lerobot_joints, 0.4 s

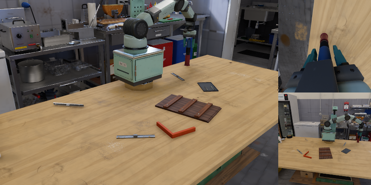R joints -88 64 21 59 -22 62 -7, -81 601 163, 1 -1 -100, 90 44 0, 56. Camera 1220 -1065 647, -69 60 -40, 66 75 0
{"j1.pos": -87.7, "j2.pos": 63.5, "j3.pos": 21.5, "j4.pos": 58.7, "j5.pos": -21.8, "j6.pos": 62.3, "j7.pos": -7.4, "grip.pos": 60}

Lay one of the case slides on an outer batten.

{"j1.pos": -87.8, "j2.pos": 60.2, "j3.pos": 22.1, "j4.pos": 57.6, "j5.pos": -20.9, "j6.pos": 66.6, "j7.pos": -7.8, "grip.pos": 60}
